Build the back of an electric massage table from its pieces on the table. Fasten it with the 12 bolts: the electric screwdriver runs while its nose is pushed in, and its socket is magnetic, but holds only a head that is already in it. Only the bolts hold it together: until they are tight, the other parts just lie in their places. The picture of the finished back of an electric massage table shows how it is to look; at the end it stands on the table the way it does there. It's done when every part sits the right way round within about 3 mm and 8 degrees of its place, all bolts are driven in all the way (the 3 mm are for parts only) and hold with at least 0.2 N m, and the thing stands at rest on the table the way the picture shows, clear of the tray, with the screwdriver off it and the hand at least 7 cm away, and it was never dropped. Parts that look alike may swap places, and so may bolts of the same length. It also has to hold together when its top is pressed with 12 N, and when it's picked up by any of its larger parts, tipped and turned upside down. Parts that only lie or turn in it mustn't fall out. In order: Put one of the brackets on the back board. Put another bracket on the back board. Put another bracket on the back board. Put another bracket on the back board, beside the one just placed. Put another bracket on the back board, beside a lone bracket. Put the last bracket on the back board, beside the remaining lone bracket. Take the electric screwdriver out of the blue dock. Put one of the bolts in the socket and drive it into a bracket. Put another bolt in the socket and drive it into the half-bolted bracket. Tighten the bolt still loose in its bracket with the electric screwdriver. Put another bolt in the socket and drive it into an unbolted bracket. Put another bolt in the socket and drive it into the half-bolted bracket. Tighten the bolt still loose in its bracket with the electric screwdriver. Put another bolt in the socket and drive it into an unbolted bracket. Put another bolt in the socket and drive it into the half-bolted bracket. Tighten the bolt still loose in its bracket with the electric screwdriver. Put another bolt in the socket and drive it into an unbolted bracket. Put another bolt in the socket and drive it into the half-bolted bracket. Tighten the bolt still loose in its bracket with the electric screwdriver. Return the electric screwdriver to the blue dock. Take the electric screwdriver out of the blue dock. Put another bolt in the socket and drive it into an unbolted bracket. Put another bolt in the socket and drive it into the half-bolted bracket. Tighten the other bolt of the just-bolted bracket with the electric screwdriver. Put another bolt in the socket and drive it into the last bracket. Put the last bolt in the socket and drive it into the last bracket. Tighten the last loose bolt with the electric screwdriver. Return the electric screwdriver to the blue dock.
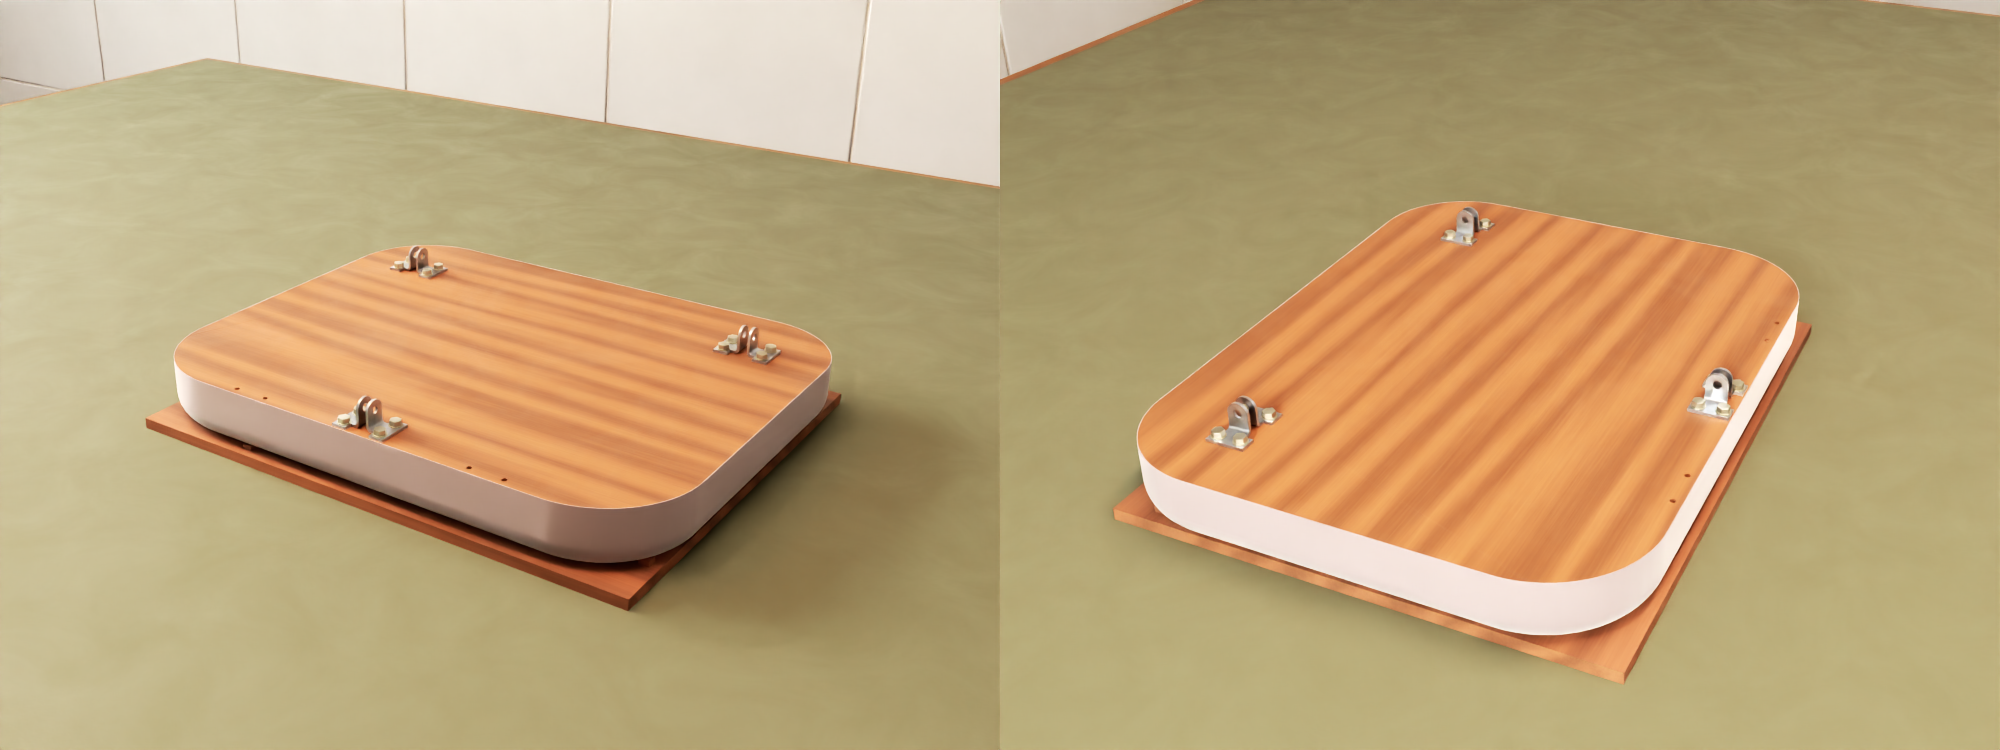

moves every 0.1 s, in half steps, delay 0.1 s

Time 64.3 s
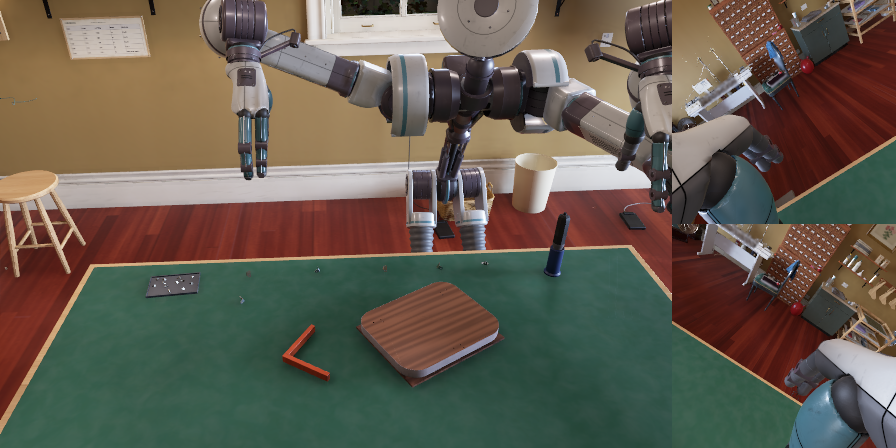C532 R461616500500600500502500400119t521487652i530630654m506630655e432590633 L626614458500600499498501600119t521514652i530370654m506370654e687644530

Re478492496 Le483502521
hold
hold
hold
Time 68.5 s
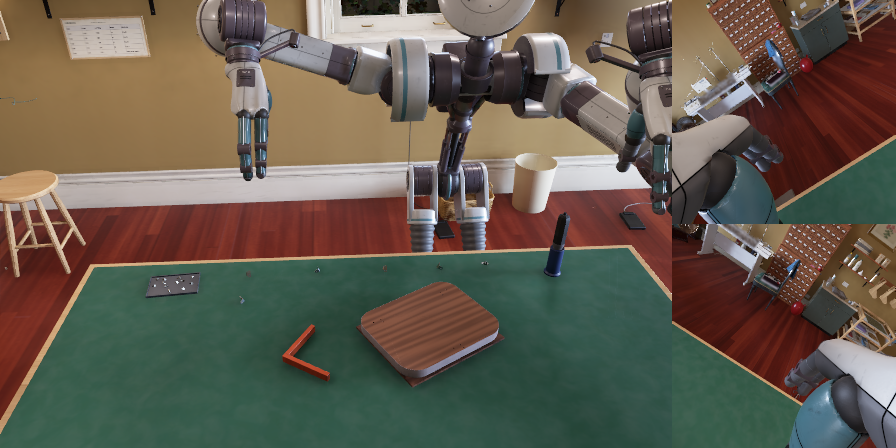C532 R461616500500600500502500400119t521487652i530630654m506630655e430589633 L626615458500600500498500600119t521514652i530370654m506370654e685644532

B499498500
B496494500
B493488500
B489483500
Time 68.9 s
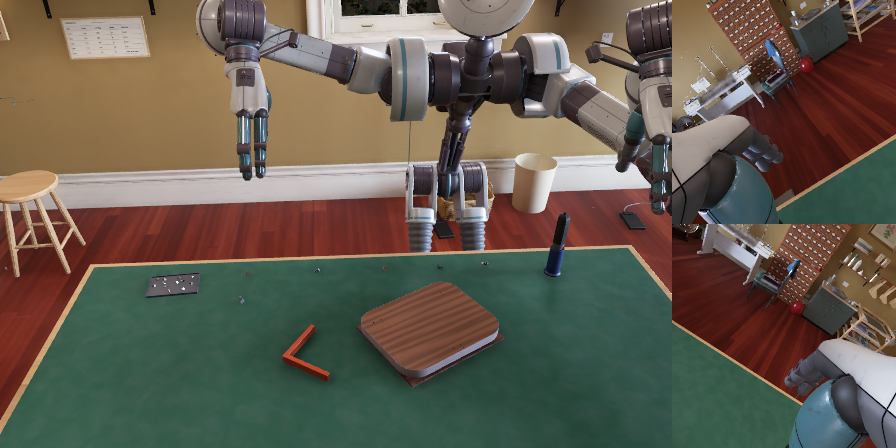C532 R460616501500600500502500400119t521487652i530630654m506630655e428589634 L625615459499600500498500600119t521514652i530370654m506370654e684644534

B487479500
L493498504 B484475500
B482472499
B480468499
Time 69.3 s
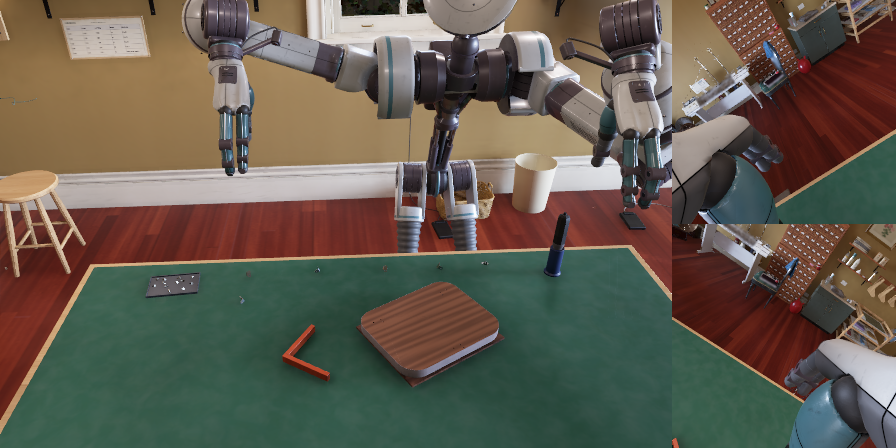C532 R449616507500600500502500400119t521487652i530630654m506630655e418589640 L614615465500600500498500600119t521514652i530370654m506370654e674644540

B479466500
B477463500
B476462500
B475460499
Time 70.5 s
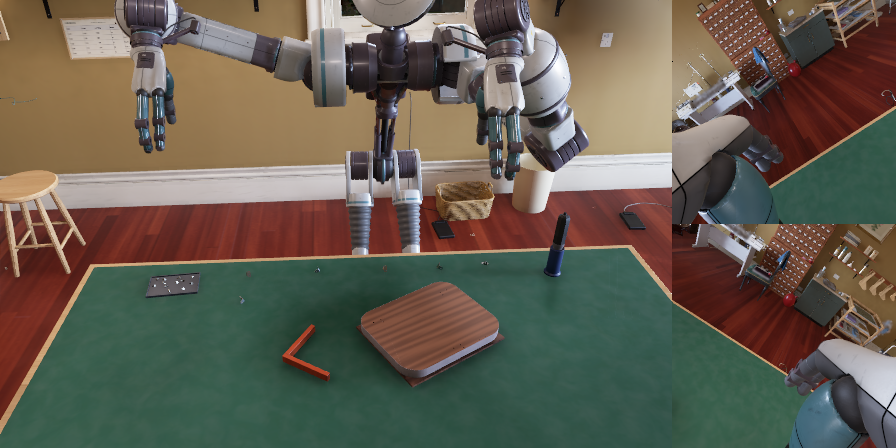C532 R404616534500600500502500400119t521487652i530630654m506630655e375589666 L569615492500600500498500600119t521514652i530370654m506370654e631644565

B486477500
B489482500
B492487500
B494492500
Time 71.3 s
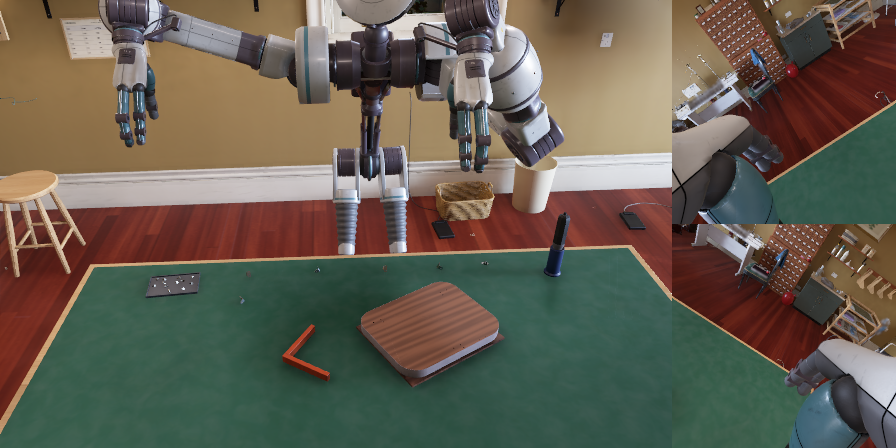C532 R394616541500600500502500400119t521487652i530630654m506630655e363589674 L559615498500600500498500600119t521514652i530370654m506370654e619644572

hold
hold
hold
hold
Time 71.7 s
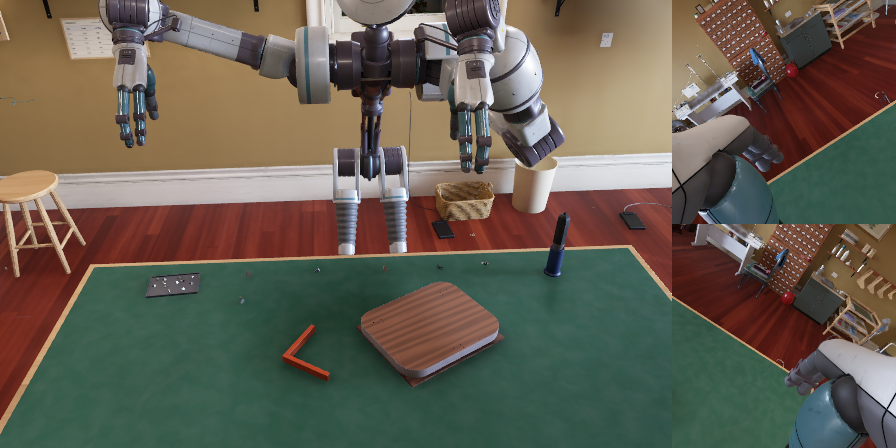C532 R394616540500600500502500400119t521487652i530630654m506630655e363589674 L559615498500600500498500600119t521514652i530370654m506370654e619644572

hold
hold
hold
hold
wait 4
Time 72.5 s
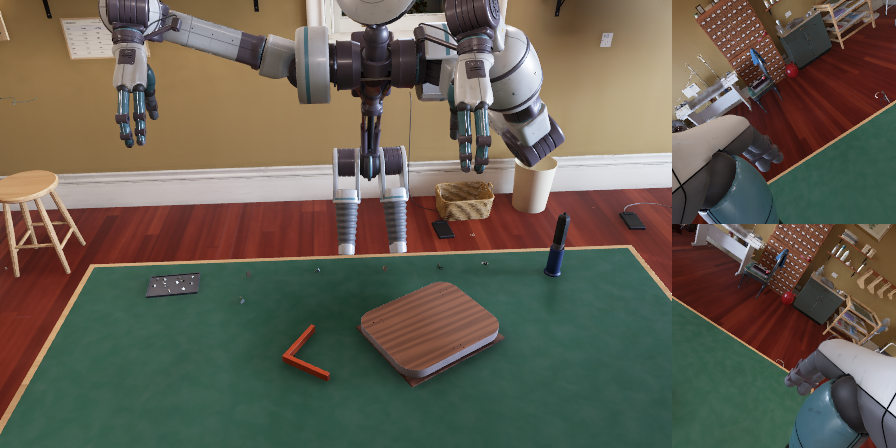C532 R394616540500600500502500400119t521487652i530630654m506630655e363589674 L559615498500600500498500600119t521514652i530370654m506370654e619644572

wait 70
Ri499500500m500494500
Ri496500500m500465495
Ri494500499m501435470
Ri493500499m502438449
Rm503465448
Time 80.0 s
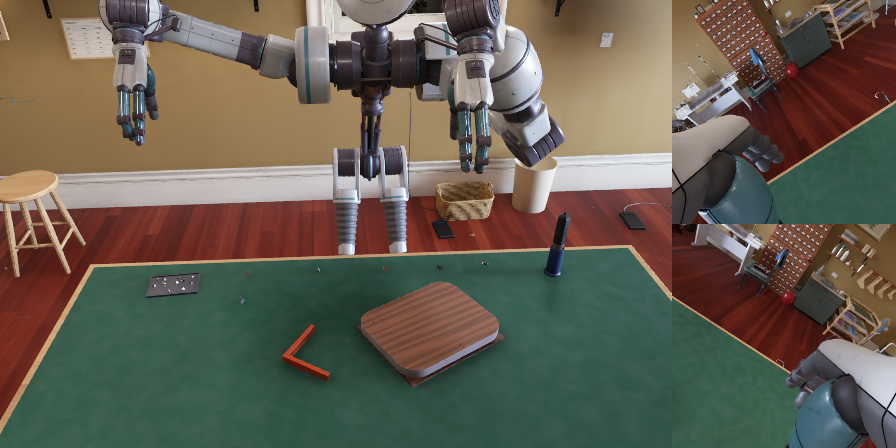C532 R394616541500600500502500400095t521486652i525629653m506575636e363589674 L559615498500600500498500600119t521514652i530370654m506370654e619644572

Rm502489469
hold
hold
Rm500500499
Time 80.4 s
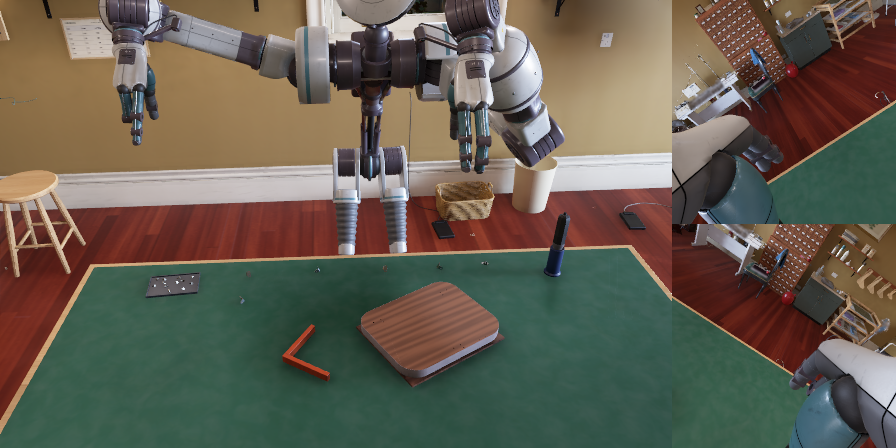C532 R394616540500600500502500400085t521486652i521630653m509555593e363589674 L559615498500600500498500600119t521514652i530370654m506370654e619644572

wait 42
R498504501
R496510501500498500500
R494520502502496499500
R490528501502496499500
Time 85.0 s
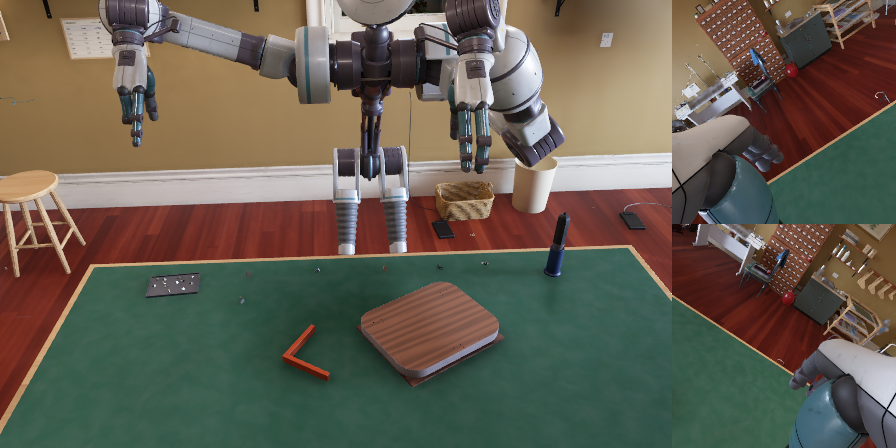C532 R393618541500600500503500400086t521486652i521630653m509555593e363591674 L559615498500600500498500600119t521514652i530370654m506370654e619644572

R486538502502494501500
R486548502502492501500e487546497
R485558504504490501500
R483568505504488501500
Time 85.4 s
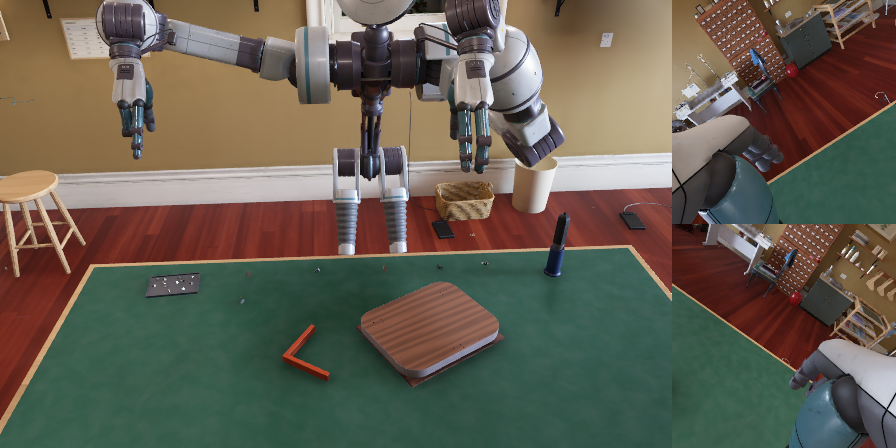C532 R391626541500600502507502400086t521486652i521630653m509555593e361596673 L559615498500600500498500600119t521514652i530370654m506370654e619644572

R483572505502486501500
R487582506504486501500
R489590507504484501500e486582495
R491596507504482501500
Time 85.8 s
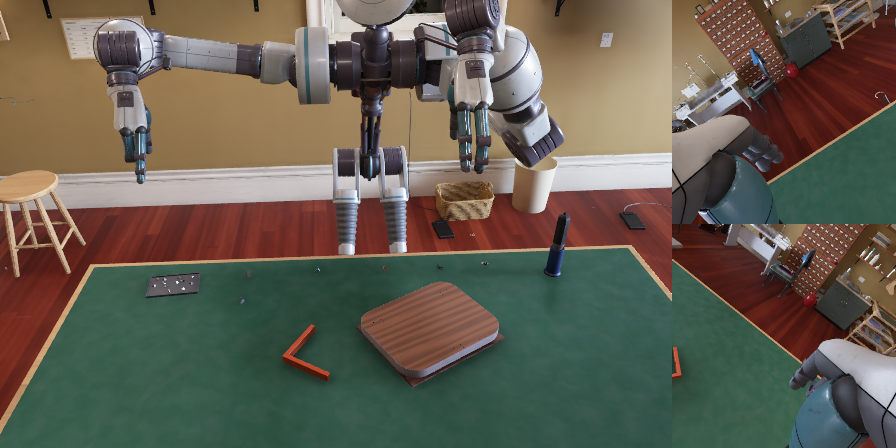C532 R388644543498600505518505402086t521486652i521629653m509555593e357614673 L559615498500600500498500600119t521514652i530370654m506370654e619644572

R494602508504482501500
R501606510504480501500
R507608511502480499500e499606498
R511610509502478499500e504610499
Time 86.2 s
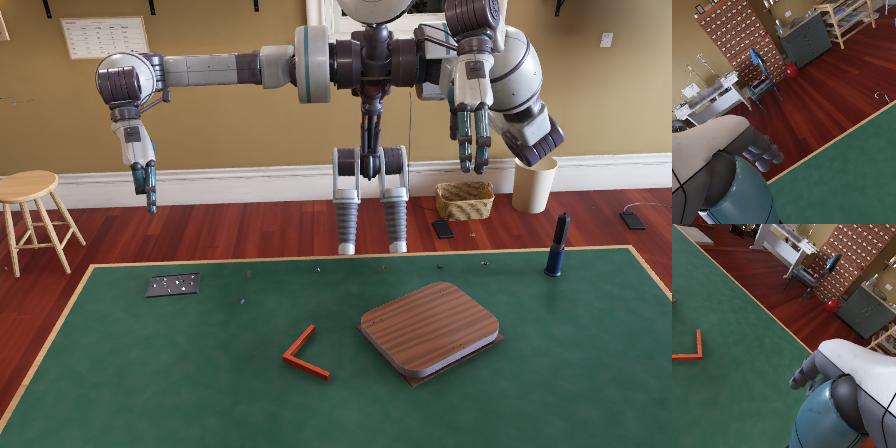C532 R388665544498600506532507406086t521486652i521629653m509555593e356633673 L559615498500600500498500600119t521514652i530370654m506370654e619644572

R515614510504478499500e510608497
R523604508502478499500e514600498
R528610513502478499500e519598501
R535610513499476498500e523602502
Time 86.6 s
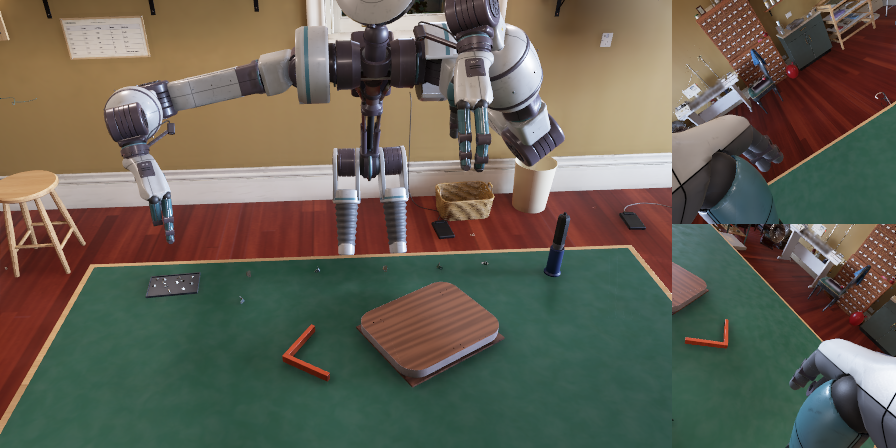C532 R392688547497600508546508412085t521486652i521629653m509555593e359655672 L559615498500600500498500600119t521514652i530370654m506370654e619644572

R539600512499476498500e526596503
R543600513499478498500e530594502
R545594513498478499500e534592501
R546584510498480499500e535586501
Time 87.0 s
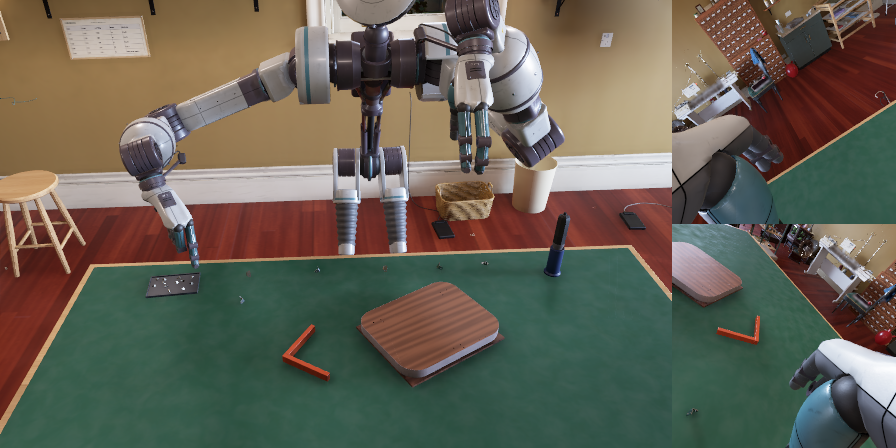C532 R399706549498600506559506419085t521486652i521629653m509555593e363670673 L559615498500600500498500600119t521514652i530370654m506370654e619644572

R549580512498480499500e537580500
R550572509497482497500e537572500
R550566509497482497500e535566501
R546558508497484497500e535560501
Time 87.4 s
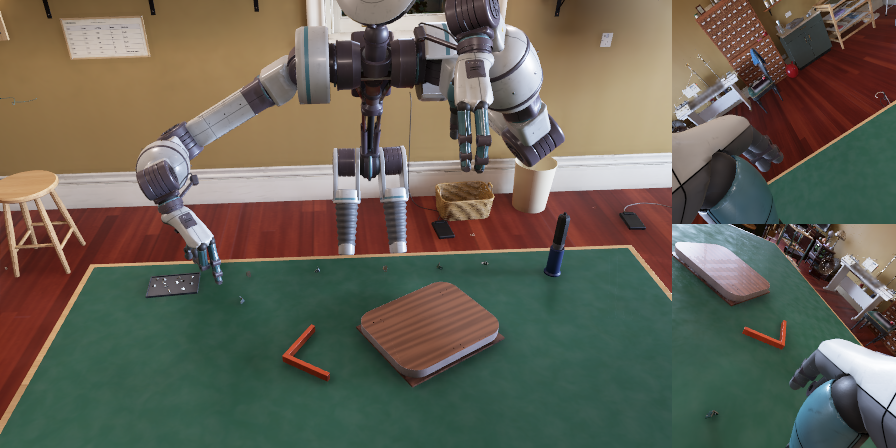C532 R409722551499600504569504428085t521486652i521629653m509555593e371687673 L559615498500600500498500600119t521514652i530370654m506370654e619644572

R541550507498486499500e534552501
R537542506498488499500e530544502
R533536506498490499500
R528528505498492499500e521530502
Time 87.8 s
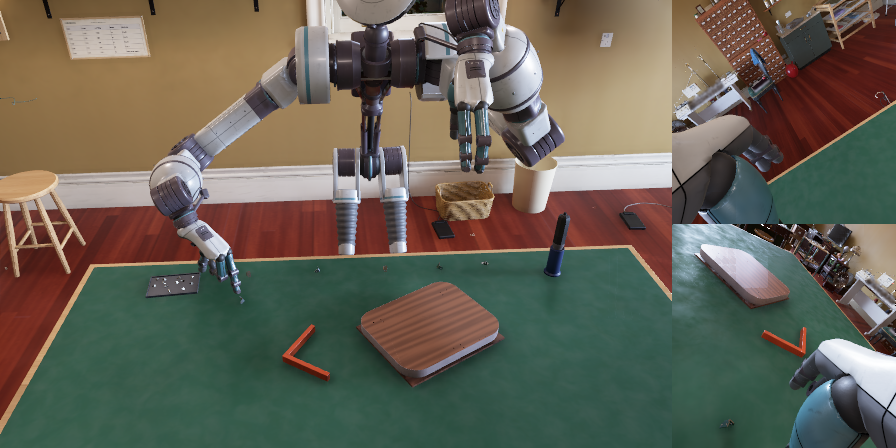C532 R418733552500600501577501436085t521486652i521629653m509555593e378699674 L559615498500600500498500600119t521514652i530370654m506370654e619644572

R521518502498494499500
R515514502
R506506500500498500500
hold
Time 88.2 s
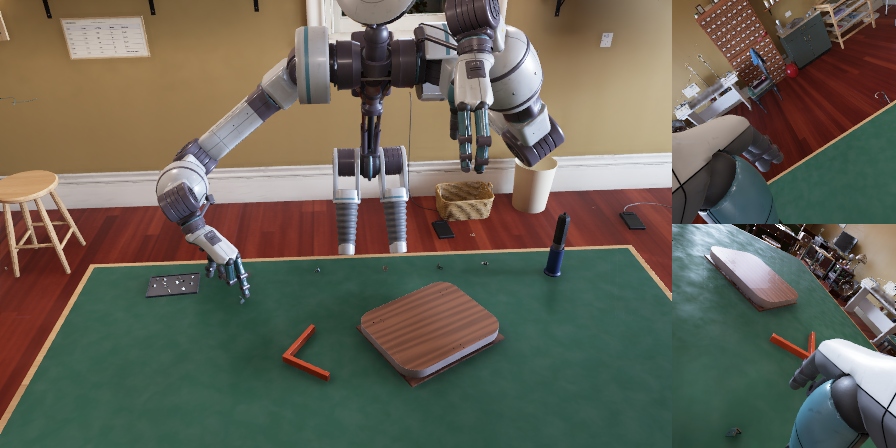C532 R422736553500600500579500438085t521486652i521629653m509555593e381702674 L559615498500600500498500600119t521514652i530370654m506370654e619644572

hold
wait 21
R500502500t500502501i500491502
R500506500501500498500t500505501i500487502
R498514499506500492500t500508501i500486501
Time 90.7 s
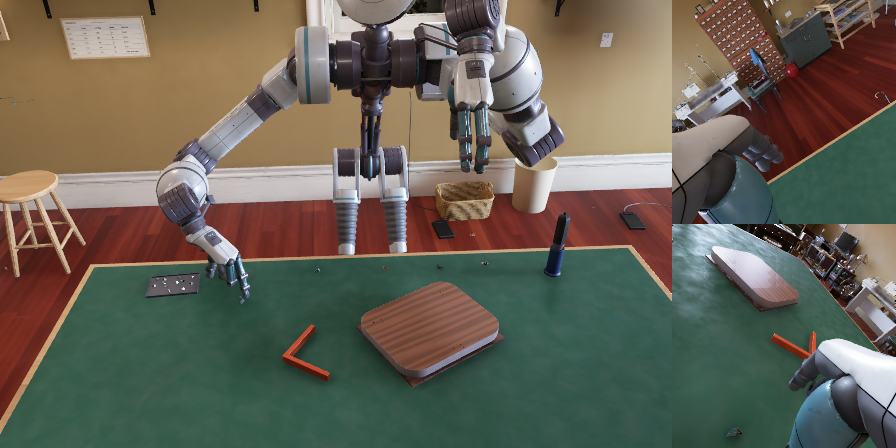C532 R422736553500600501579500439082t521487652i521624654m509555593e381702674 L559615498500600500498500600119t521514652i530370654m506370654e619644572

R497528497511500489500t500510501i500489500
R497544497517500485500t500512501i500490500e519522478
R498560499518498483500i500490498
R498560499516500483500i500490492
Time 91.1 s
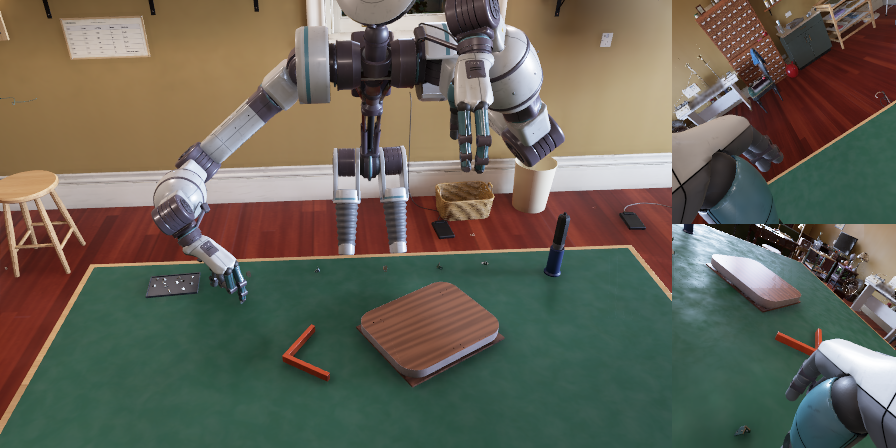C532 R422743553509599509579499439060t522501656i522608654m509555593e383705671 L559615498500600500498500600119t521514652i530370654m506370654e619644572

R500548500513500488500t500501498i502490487
R500530500509500493500t500505499i503491484
R500516500t500508500i503491489
Rt500508498i502491494
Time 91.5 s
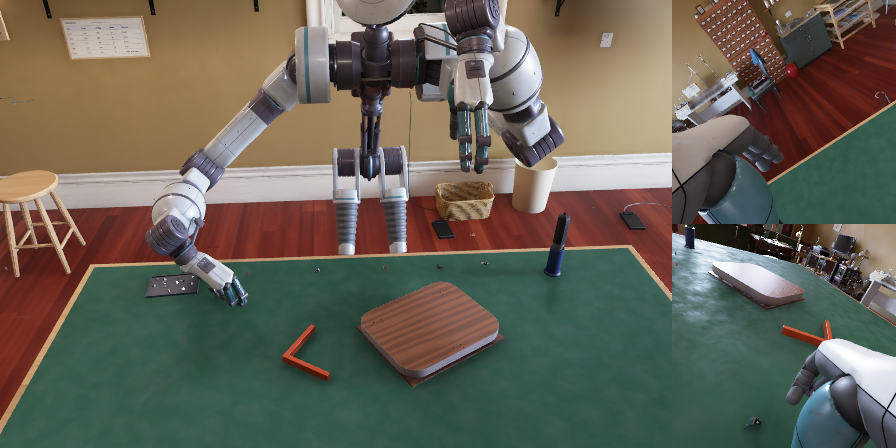C532 R422752553517597518579497439046t522507653i525592636m509555593e387709667 L559615498500600500498500600119t521514652i530370654m506370654e619644572

R500500500500500500500t500510492i501491499
Rt502511484i501490500
Rt502511482i501490500
Rt501510488i500495500
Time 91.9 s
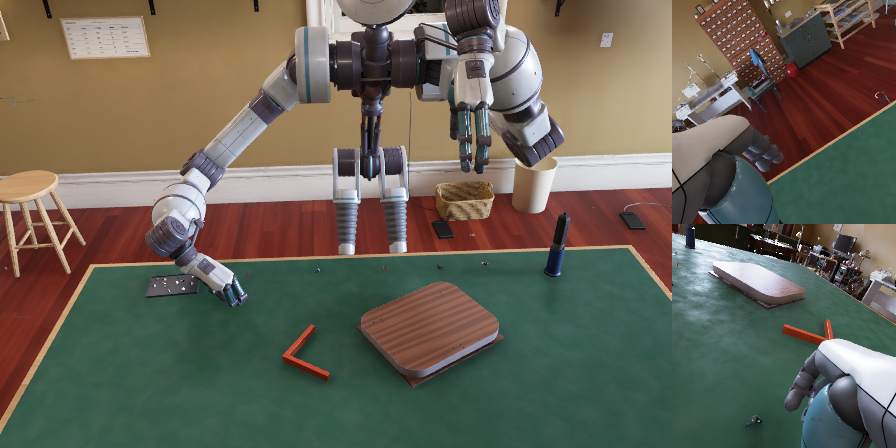C532 R422752553517597518579497439025t524522638i526579635m509555593e387709667 L559615498500600500498500600119t521514652i530370654m506370654e619644572

Rt500510495i500495500
Rt500509499
hold
Rt500507500i500499500
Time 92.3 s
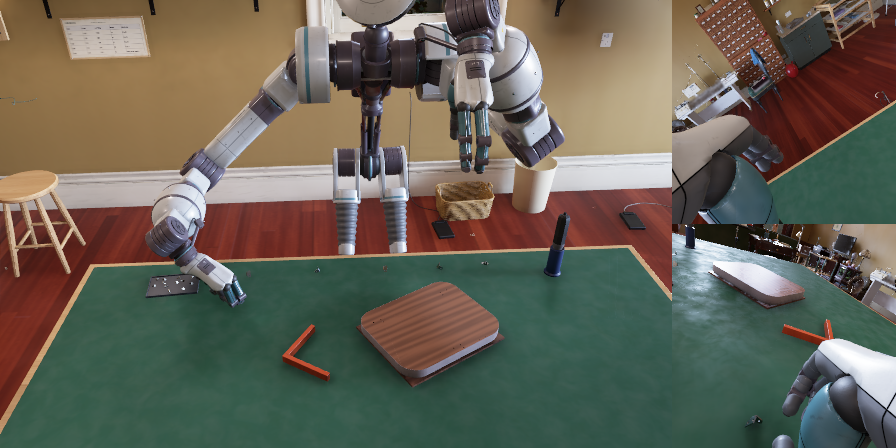C532 R422752553517597518579497439012t524532634i526575635m509555593e387709667 L559615498500600500498500600119t521514652i530370654m506370654e619644572

Rt500509500
Rt501500499i501497499
Rt501503497i501493497m500500497
Rt501508495i502489494m500499496
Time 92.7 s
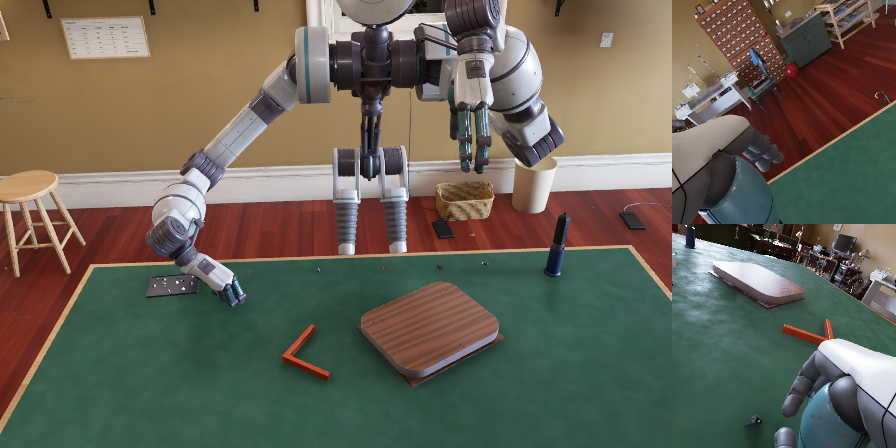C532 R422752553517597518579497439005t524537633i527572634m509555592e387709667 L559615498500600500498500600119t521514652i530370654m506370654e619644572

Rm500499496
Rt501506498i501497498m500500496
Rt499498504i498510505m500500503
Rm500500503
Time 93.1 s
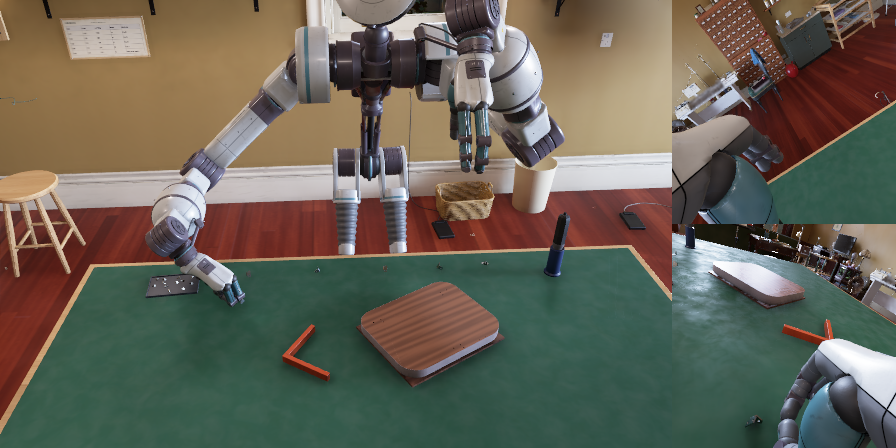C532 R422752553517597518579497439000t525546629i529565630m509554588e387709667 L559615498500600500498500600119t521514652i530370654m506370654e619644572

Rt499497503
Rm500501502
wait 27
R502500501
R505502503
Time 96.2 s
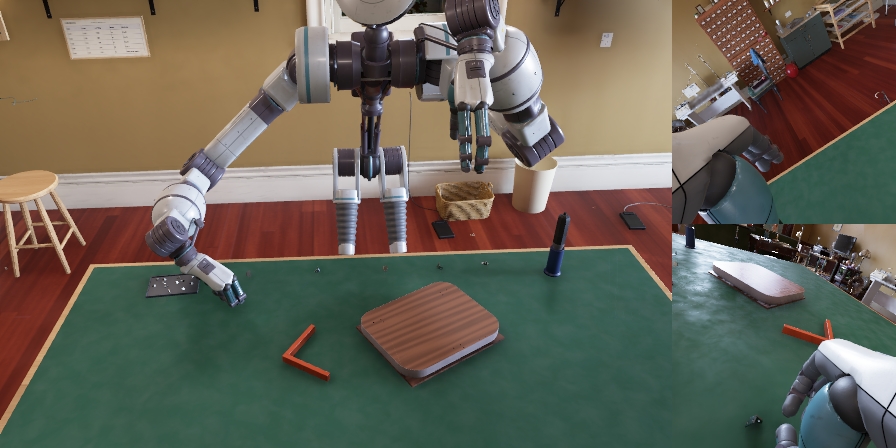C532 R422752553517597518579497439002t524542633i527574635m509555593e387709667 L559615498500600500498500600119t521514652i530370654m506370654e619644572

R508504506
R513508509500502500500
R518510512
R520514513
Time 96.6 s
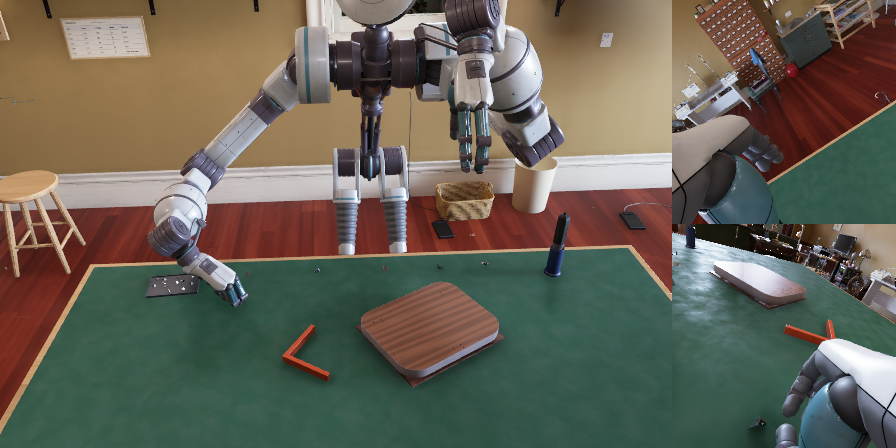C532 R424753554517597517579497438002t524542633i527574635m509555593e387710669 L559615498500600500498500600119t521514652i530370654m506370654e619644572

R518516512
R513522509500502500500
R507522504
R502518501
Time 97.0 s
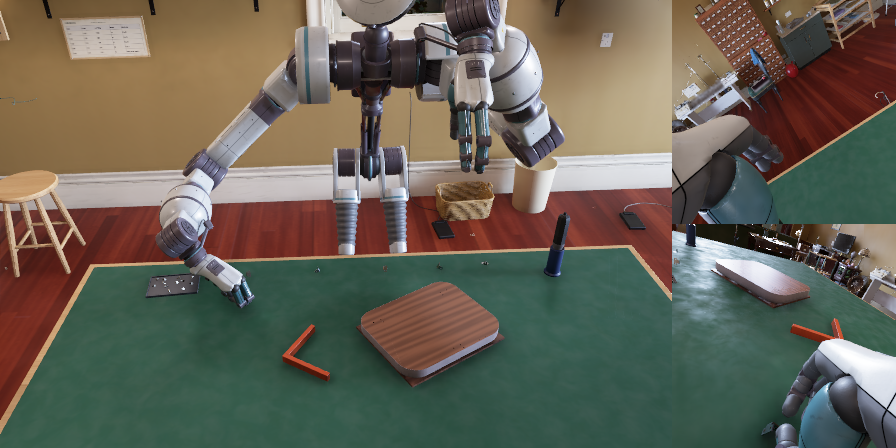C532 R427757557517597517578497437002t524542633i527574635m509555593e388711672 L559615498500600500498500600119t521514652i530370654m506370654e619644572

R500514500
R500510500
Rt500504500i500497500
R500502500t500506500i500495500
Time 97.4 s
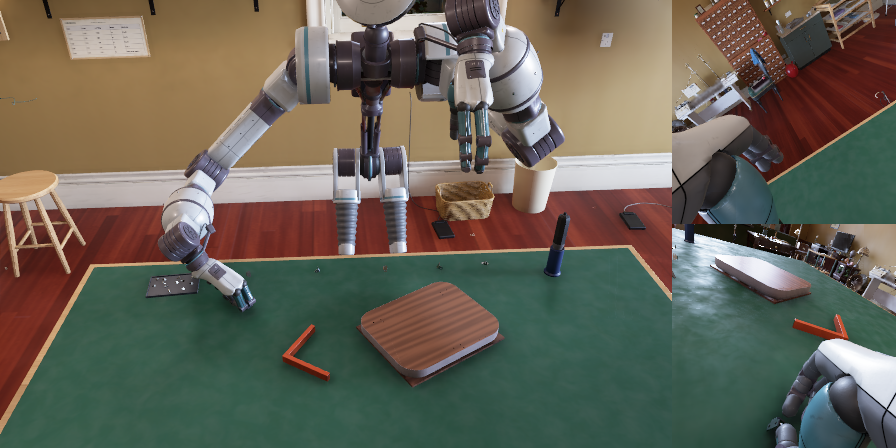C532 R427759557517597517578497437002t524542633i527574635m509555593e389712672 L559615498500600500498500600119t521514652i530370654m506370654e619644572

hold
Rt500504500i500495500
Rt500503500i500495500
Rt500503500
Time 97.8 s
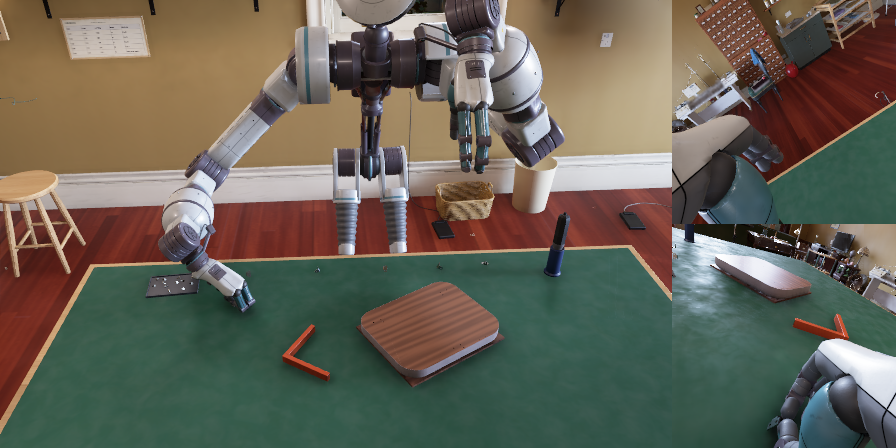C532 R427760557517597517578497437000t524548633i527569635m509555593e389712672 L559615498500600500498500600119t521514652i530370654m506370654e619644572

Rt500500499i500499499m500500499
Rt500500499i500499499m500500497
Rt501502499i501498499m500499496
Rm500500496
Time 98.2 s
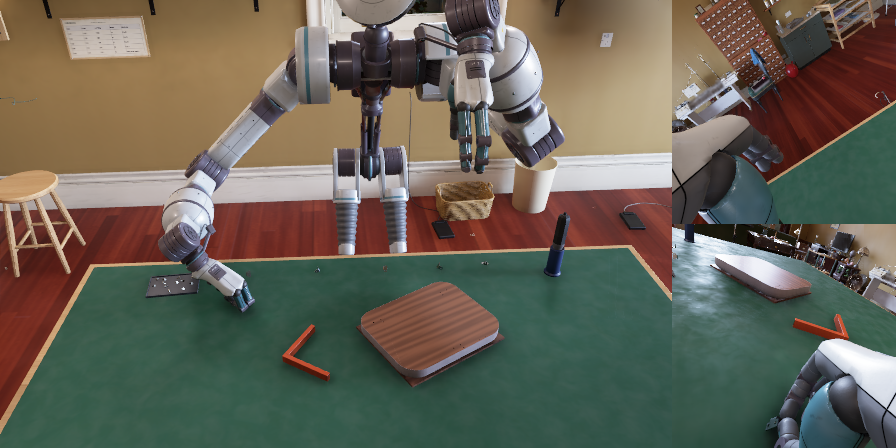C532 R427759557517597517578497437000t524549633i528567635m509555592e389712672 L559615498500600500498500600119t521514652i530370654m506370654e619644572

Ri500499500m500500496
hold
hold
Rm500500499
